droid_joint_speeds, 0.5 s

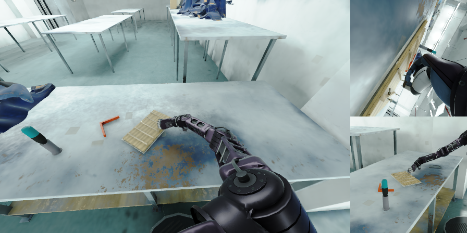R joints 36 41 -44 52 -45 39 9, 624 -273 41, 91 2 -42, -6 100 -7, 0, tips 15 33 90, 16 43 92, 6 36 60, -9 34 54, -18 33 48. Torso joints 671. Base. Head -34 44. Camera 119 -49 635, 59 -40 -70, -56 -83 0

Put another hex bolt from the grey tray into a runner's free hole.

[0.00, -0.02, 0.01, -0.05, 0.01, 0.02, -0.04, 1.00, 0.000, 0.000, 0.000, 0.000, 0.000, 0.000, 0.000, 0.000, 0.000, 0.000, 0.000, 0.000, 0.000, 0.000, 0.000, 0.000, 0.000, 0.000, 0.000, 0.00, 0.00]
